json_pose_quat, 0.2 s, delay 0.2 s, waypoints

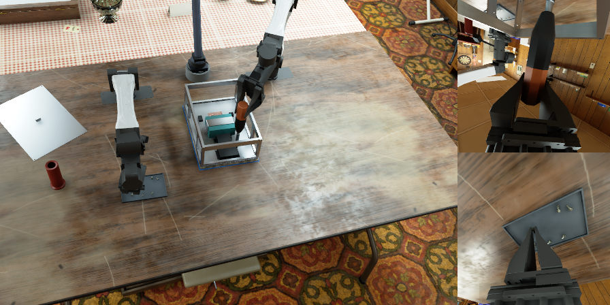R 489 -336 785, 0 0 -100, 32 95 0, 6. L 424 33 963, 65 -69 -33, 73 69 0, 34. Camera 1401 -410 2071, -58 25 -78, 29 95 9
{"right": {"position": [0.489, -0.336, 0.785], "rotation": [0.000, -0.163, -0.987, 0.001], "gripper": 0.006}, "left": {"position": [0.424, 0.033, 0.963], "rotation": [0.532, 0.321, 0.749, -0.231], "gripper": 0.034}}

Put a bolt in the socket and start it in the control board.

{"right": {"position": [0.487, -0.336, 0.785], "rotation": [0.001, -0.424, -0.906, 0.002], "gripper": 0.002}, "left": {"position": [0.424, 0.033, 0.961], "rotation": [0.534, 0.323, 0.748, -0.225], "gripper": 0.024}}
